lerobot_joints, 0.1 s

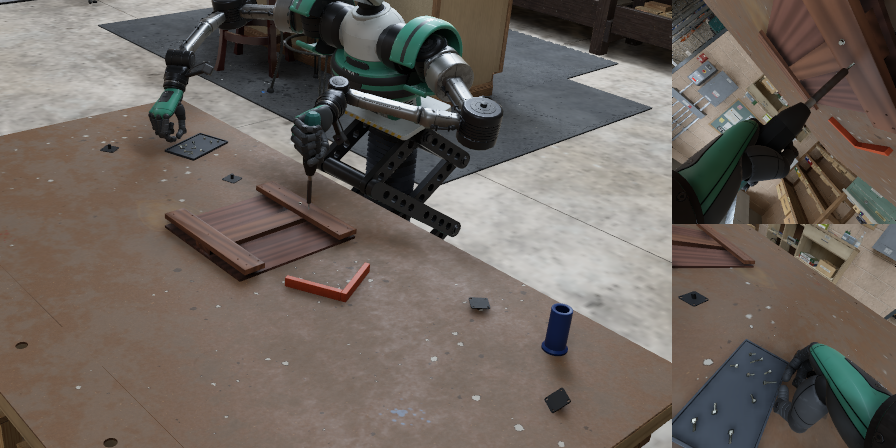R joints 91 72 -88 108 84 -42 20, 552 -231 773, -9 21 -97, 94 35 -1, 0, tips 18 36 106, 18 57 108, 7 43 74, -10 40 66, -21 39 60. L joints 71 69 -60 131 5 -89 -14, 562 356 948, 40 91 -13, -87 42 26, 0, tips 37 -65 102, 19 -35 73, 6 -33 72, -9 -28 69, -21 -28 68. Torso joints 140. Base. Camera 1719 1680 1714, -60 -65 -47, -75 65 5
{"right_j1.pos": 91.0, "right_j2.pos": 72.4, "right_j3.pos": -87.5, "right_j4.pos": 108.2, "right_j5.pos": 83.5, "right_j6.pos": -42.4, "right_j7.pos": 19.8, "right_grip.pos": 0, "right_thumb_x.pos": 17.6, "right_thumb_y.pos": 36.1, "right_thumb_z.pos": 106.1, "right_index_x.pos": 18.4, "right_index_y.pos": 57.5, "right_index_z.pos": 107.7, "right_middle_x.pos": 6.6, "right_middle_y.pos": 43.3, "right_middle_z.pos": 73.7, "right_ring_x.pos": -9.9, "right_ring_y.pos": 40.0, "right_ring_z.pos": 66.2, "right_little_x.pos": -20.9, "right_little_y.pos": 39.0, "right_little_z.pos": 59.6, "left_j1.pos": 71.3, "left_j2.pos": 68.9, "left_j3.pos": -59.8, "left_j4.pos": 130.6, "left_j5.pos": 4.9, "left_j6.pos": -89.4, "left_j7.pos": -14.1, "left_grip.pos": 0, "left_thumb_x.pos": 37.3, "left_thumb_y.pos": -65.1, "left_thumb_z.pos": 102.1, "left_index_x.pos": 19.4, "left_index_y.pos": -34.6, "left_index_z.pos": 72.7, "left_middle_x.pos": 5.5, "left_middle_y.pos": -33.3, "left_middle_z.pos": 72.2, "left_ring_x.pos": -8.8, "left_ring_y.pos": -28.4, "left_ring_z.pos": 69.4, "left_little_x.pos": -20.8, "left_little_y.pos": -27.5, "left_little_z.pos": 68.3, "t1.pos": 140.4, "forward.pos": 0.0, "left.pos": 0.0, "turn_left.pos": 0.0}

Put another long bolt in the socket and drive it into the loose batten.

{"right_j1.pos": 91.0, "right_j2.pos": 72.4, "right_j3.pos": -87.5, "right_j4.pos": 108.3, "right_j5.pos": 83.5, "right_j6.pos": -42.4, "right_j7.pos": 19.7, "right_grip.pos": 0, "right_thumb_x.pos": 18.0, "right_thumb_y.pos": 36.8, "right_thumb_z.pos": 106.1, "right_index_x.pos": 18.7, "right_index_y.pos": 56.6, "right_index_z.pos": 107.5, "right_middle_x.pos": 6.5, "right_middle_y.pos": 43.5, "right_middle_z.pos": 73.7, "right_ring_x.pos": -9.9, "right_ring_y.pos": 40.5, "right_ring_z.pos": 65.8, "right_little_x.pos": -20.7, "right_little_y.pos": 39.0, "right_little_z.pos": 59.5, "left_j1.pos": 71.3, "left_j2.pos": 69.0, "left_j3.pos": -59.6, "left_j4.pos": 130.7, "left_j5.pos": 5.4, "left_j6.pos": -89.4, "left_j7.pos": -13.9, "left_grip.pos": 0, "left_thumb_x.pos": 34.6, "left_thumb_y.pos": -71.4, "left_thumb_z.pos": 98.6, "left_index_x.pos": 20.8, "left_index_y.pos": -42.6, "left_index_z.pos": 53.7, "left_middle_x.pos": 5.4, "left_middle_y.pos": -42.3, "left_middle_z.pos": 54.2, "left_ring_x.pos": -10.6, "left_ring_y.pos": -41.4, "left_ring_z.pos": 47.5, "left_little_x.pos": -22.6, "left_little_y.pos": -38.6, "left_little_z.pos": 47.3, "t1.pos": 140.6, "forward.pos": 0.0, "left.pos": 0.0, "turn_left.pos": 0.0}
